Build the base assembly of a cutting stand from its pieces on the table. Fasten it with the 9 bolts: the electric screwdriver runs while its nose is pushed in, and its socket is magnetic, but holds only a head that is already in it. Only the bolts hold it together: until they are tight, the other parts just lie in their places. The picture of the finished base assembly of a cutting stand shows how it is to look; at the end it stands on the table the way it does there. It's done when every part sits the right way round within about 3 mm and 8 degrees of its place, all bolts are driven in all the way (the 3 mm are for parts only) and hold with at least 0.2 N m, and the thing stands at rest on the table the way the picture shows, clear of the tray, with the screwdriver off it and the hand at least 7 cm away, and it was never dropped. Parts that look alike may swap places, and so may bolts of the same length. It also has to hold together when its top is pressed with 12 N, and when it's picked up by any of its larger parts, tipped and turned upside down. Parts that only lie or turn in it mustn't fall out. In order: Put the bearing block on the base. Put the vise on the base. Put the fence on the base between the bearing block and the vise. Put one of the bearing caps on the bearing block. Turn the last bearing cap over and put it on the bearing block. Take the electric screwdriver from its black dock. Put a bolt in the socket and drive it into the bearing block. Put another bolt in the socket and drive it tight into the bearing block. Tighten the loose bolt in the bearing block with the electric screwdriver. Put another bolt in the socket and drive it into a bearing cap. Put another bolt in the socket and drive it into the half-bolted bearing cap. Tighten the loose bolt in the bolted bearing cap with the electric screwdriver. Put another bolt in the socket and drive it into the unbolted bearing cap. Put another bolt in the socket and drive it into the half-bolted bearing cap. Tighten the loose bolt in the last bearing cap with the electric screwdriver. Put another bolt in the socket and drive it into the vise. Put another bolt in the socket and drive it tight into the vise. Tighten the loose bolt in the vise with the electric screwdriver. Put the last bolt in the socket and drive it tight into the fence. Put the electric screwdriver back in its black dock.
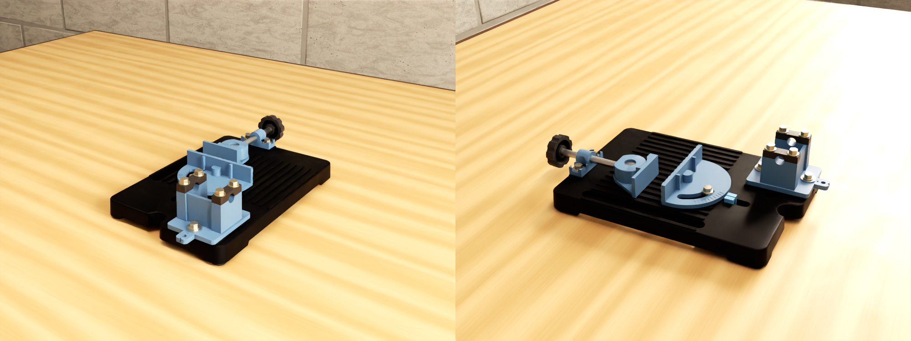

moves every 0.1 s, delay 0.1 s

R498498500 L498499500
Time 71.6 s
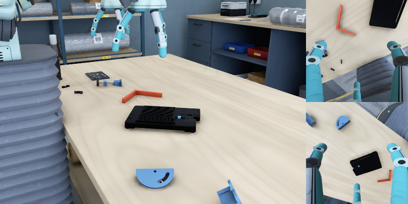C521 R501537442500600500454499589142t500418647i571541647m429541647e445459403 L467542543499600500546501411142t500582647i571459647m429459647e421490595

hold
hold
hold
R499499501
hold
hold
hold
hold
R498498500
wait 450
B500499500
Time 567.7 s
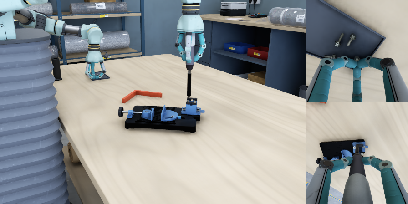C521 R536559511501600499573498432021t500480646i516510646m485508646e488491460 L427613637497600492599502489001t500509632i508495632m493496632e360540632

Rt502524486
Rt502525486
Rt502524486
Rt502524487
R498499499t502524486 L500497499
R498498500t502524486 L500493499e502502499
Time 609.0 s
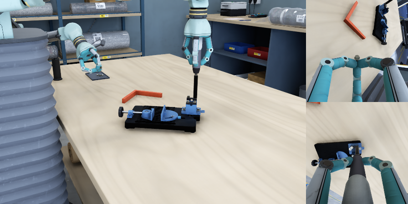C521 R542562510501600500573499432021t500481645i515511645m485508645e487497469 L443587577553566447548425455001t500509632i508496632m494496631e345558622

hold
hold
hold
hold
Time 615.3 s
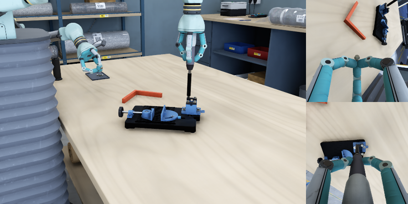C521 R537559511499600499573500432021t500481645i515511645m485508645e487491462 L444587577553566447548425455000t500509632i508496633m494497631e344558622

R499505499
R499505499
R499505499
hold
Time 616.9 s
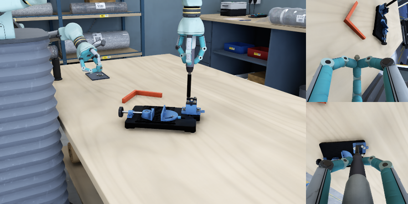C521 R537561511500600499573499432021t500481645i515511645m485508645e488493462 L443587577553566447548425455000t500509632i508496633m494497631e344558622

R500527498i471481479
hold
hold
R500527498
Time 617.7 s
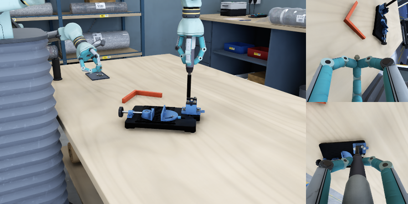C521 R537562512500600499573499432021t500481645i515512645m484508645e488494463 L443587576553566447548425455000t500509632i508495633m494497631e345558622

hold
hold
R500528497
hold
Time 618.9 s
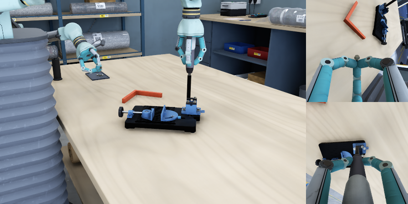C521 R537562511500600499573499432021t500481645i515512645m484508645e488495463 L443587576553566447548425455000t500509632i508495632m494497631e345558622

hold
hold
hold
hold
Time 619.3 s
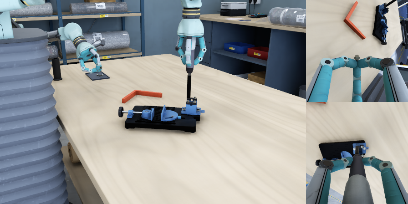C521 R537562512500600499573499432021t500481645i515512645m484508645e488495463 L443587577553566447548425455000t500509632i508495632m494497631e345558622

hold
hold
hold
hold
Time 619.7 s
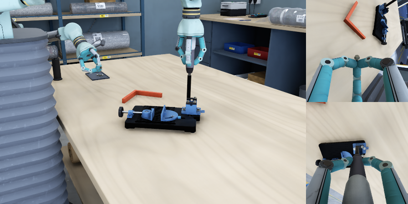C521 R537562512500600499573499432021t500481645i515512645m484508645e488495463 L443587577553566447548425455000t500509632i508495632m494497631e345558622

hold
hold
hold
hold
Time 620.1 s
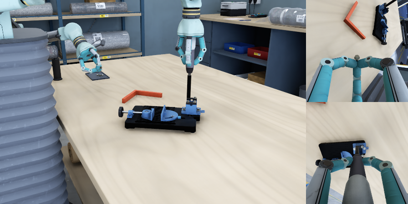C521 R537562512500600499573499432021t500481645i515512645m484508645e488495463 L443587577553566447548425455000t500509632i508495632m494497631e345558622

hold
Li498503499
hold
hold
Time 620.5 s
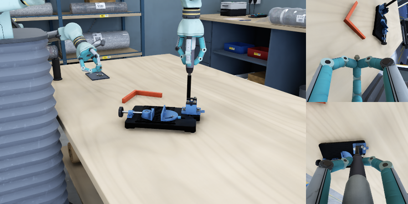C521 R537562512500600499573499432021t500481645i515512645m484508645e488495463 L443587577553566447548425455000t500509632i508495633m494497631e345558622

hold
hold
hold
hold
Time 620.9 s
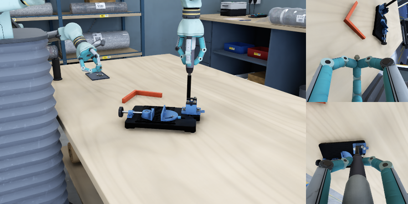C521 R537562512500600499573499432021t500481645i515512645m484508645e488495463 L443587577553566447548425455000t500509632i508495633m494497631e345558622

hold
hold
hold
hold
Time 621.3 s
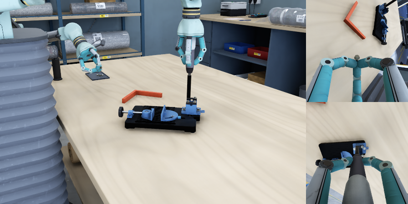C521 R537562512500600499573499432021t500481645i515512645m484508645e488495463 L443587577553566447548425455000t500509632i508495633m494497631e345558622

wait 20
R499525497
R499523497
R500517497
R500510497
R499504497
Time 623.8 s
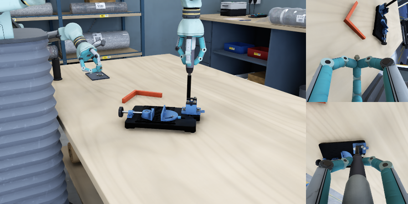C521 R537562511500600499573499432021t500481645i515512645m484508645e488494463 L443587577553566447548425455000t500509632i508495633m494497631e345558622

R499497497
R498492497
R497487497
R497484497
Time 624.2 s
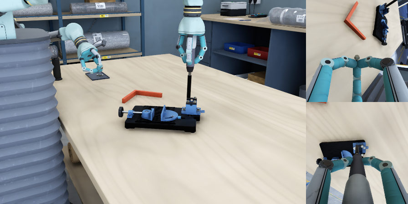C521 R537561511499600499574500432021t500481645i515511645m484508645e488493462 L444587577553566447548425455000t500509632i508495633m494497631e344558622

R497478498
R492480501501500500500
R485486505501500501500i471480478
R473489512503500503500
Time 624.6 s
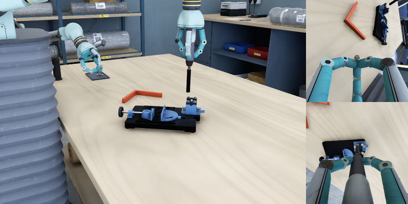C521 R536555511499600499573500432021t500481645i515512645m484508645e487489461 L443587577553566447548425455000t500509632i508495633m494497631e344558622

R462488518505500505500
R451486523506500506500
R446485526507500507500
R442484527507500507500
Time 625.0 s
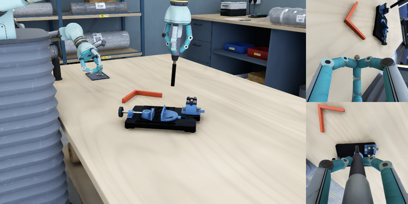C521 R519551520493600506573510433021t500481645i515511645m484508645e487485456 L444587577553566447548425455000t500509632i508495633m494497631e344558622

R442484527508500508500
R442484526507500508500
R442484526508500508500
R442484526508500507500
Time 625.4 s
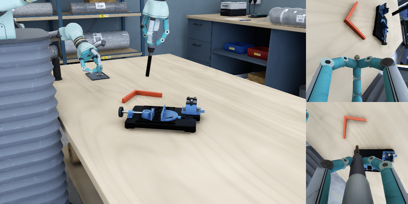C521 R498545530484598515572522434021t500481645i515512645m484508645e487484454 L444587577553566447548425455000t500509632i508495633m494497631e344558622

R442485526508500507500
R442485526507500507500
R443485525507500508500
R450487522507499507500
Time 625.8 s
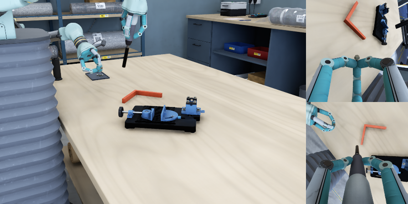C521 R480541539477595523570532436021t500481645i515512645m484508645e487485455 L444587577553566447548425455000t500509632i508495633m494497631e344558622

R458489518506499506500
R471492512504500504500
R482494507
hold
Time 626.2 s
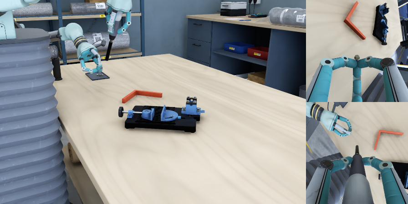C521 R466538546471591528568541439021t500481645i515512645m485508645e487487458 L443587577553566447548425455000t500509632i508495633m494497631e344558622

R497497500501500501500
R499498498
hold
hold
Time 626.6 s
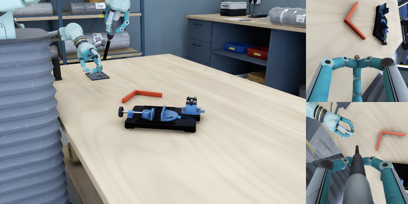C521 R464537547470591529567542439021t500481645i515512645m485508645e487487459 L444587577553566447548425455000t500509632i508495633m494497631e344558622

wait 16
R498499501500501500500 L499499499502501499500
R497499504499503500500 L499499499504504496500
R493502512497509502500e498498515 L499499499509511490500
R489504520495515504500 L499499499515520482500
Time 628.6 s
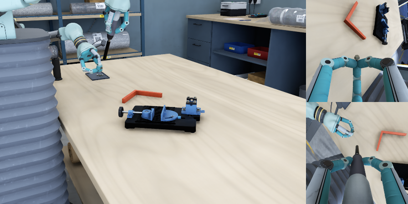C521 R464538548470591529566542438021t500481645i515512645m485508645e487487460 L443587577553566447546425452000t500509632i508495633m494497631e344557623

R484507528494520506500 L499499500522529474500e498496503
R483508532493523507500 L499499500528534468500
R485507528494520506500 L498499499528534467500
R489505520496514504500 L498498499526531470500
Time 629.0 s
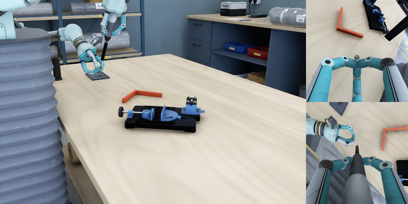C521 R460541557470591529548540422021t500481645i515512645m485508645e486488469 L443587577555564446506433426000t500509632i508495633m494497631e342556624

R493505510498508502500 L499498498519522478500
R495506504 L500499498512514486500
R497506501 L500499498
R497504501
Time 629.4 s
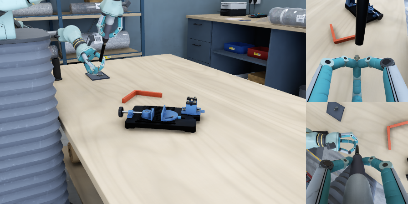C521 R457543563471591529535539415021t500481645i515512645m485508645e484489476 L443587577557561445464458417000t500509632i508495633m494497631e341554625

R498503500
R498502500i471479478 L499498499500500500500i498502499
R498501499
R498501499
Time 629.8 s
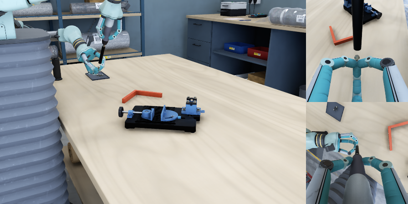C521 R456546564471591529535539415021t500481645i515512645m485508645e484491476 L443587577557560444462460417000t500509632i508495633m494497631e341553625

Li498503499
Ri471479477
hold
hold
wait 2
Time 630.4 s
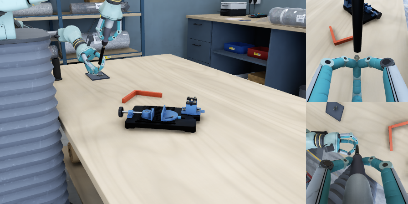C521 R456546564471591529535539415021t500481645i515512645m485508645e484491477 L443587577557560444461460417000t500508632i508495633m494497631e341553625

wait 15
R499500500500501500500
R498502501
R497503501500501500500
R497503501
R498502500
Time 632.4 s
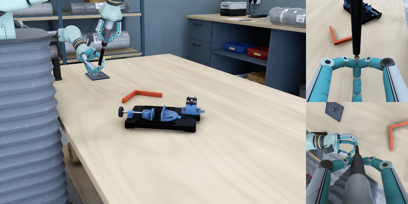C521 R455548565471591530534539414021t500481645i515512645m485508645e484492477 L443587577557560444461460417000t500508632i508495633m494497631e341553625

R498502499
hold
R498500499
R499499499501498499500i471478477m530485479
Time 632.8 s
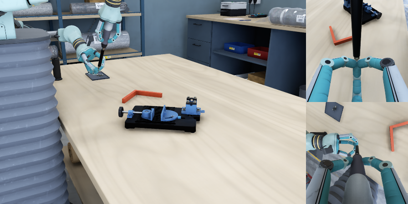C521 R455549565471591530534539414021t500481645i515512645m485508645e484493478 L443587577557560444462460417000t500508632i508495633m494497631e341553625

R500499499502496499500
R499498499500500500500
R498498499498506502500
R498498499499503501500
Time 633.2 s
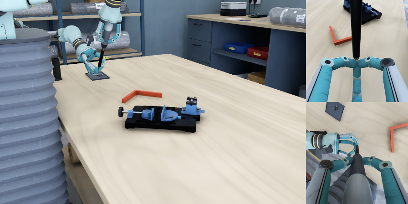C521 R455549565471591530535539415021t500481645i515511645m485508645e484493478 L443587577557560444462460417000t500508632i508495633m494496631e341553625

R499499498502496499500m529485479
R500499498501498499500
R500498498499504501500i471479477
R500497499499503500500 Lt500495496i497504498m503502498
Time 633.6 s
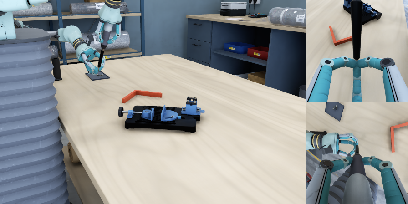C521 R454550565471591530535539415021t500481645i515511645m485508645e484493478 L443587577557560444461460417000t500509632i508495633m494496631e341553625

R499497499502496498500 Li496504497m504502497
R499498499502495498500 Lt500494495i495504497
R499498498501500500500 Li494505496m505503496
R500498498499503501500 Lt500492494i493505495m506504495
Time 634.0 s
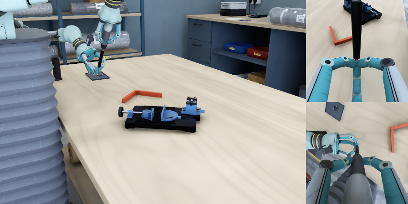C521 R454550566471591530536539415021t500481645i515511645m485508645e484493478 L443587577557560444461460417000t500508632i508495633m494497631e341553625

Li492506495m507504495
Lt500493495i495504497m504503497
Lt500495497i497503499m502501499
hold
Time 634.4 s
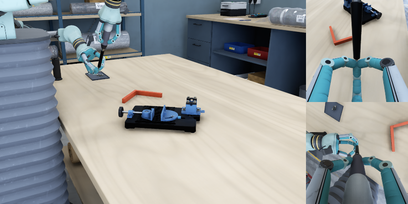C521 R454550566471591529534538414021t500481645i515511645m485508645e484493479 L443587577557560444462460417000t500508632i508495633m494497631e341553625

Lt500495496
hold
hold
hold
Li497503498
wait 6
Rt501524487
Rt501524487m529484479
Rt501524487
Rt501524487
Rt501524487
Rt501524487
Rt501524487 Lt500498498i498502499m501501499
Rt501524487 Lt500499500i499500500m501500500
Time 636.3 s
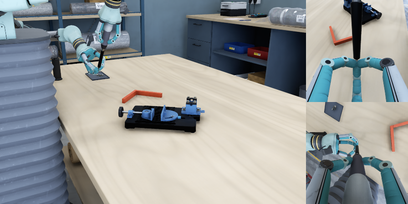C521 R454550566471591529534538414021t500481645i515511645m485508645e484493479 L443587577557560444461460417000t500508633i508495633m494496631e341553625

Rt501524487 Lt500502500i501499500m499499500
Rt501524487 Lt500503500i503498500m497498500
Rt501524487 Lt500504500i504498500m496498500
Rt501524487 Lt500507500i507497500m494497500
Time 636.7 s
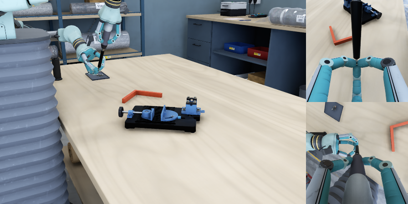C521 R454550566471591529534538414021t500481645i515511645m485508645e484493479 L443587577557560444462460417004t500511633i509494633m493495632e341553625

R499498498t501524487 Li505498500m494497501
Rt501524487
Rt501524487
Rt501524487 Li500500499
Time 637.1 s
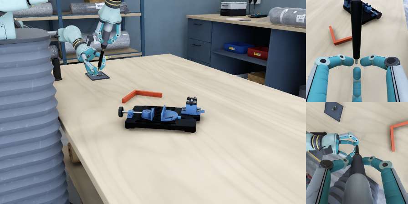C521 R454550566471591529534538414021t500481645i515511645m485508645e484493478 L443587577557560444462460417017t500517633i515492633m486492632e341553625

R500496498t501524487
R501492497t501524487
R503486494t501524487 L499498499
R505482491t501524487 L498497500
R507483486500499499500t501524487 L495494503t500498499i499501499m501501499
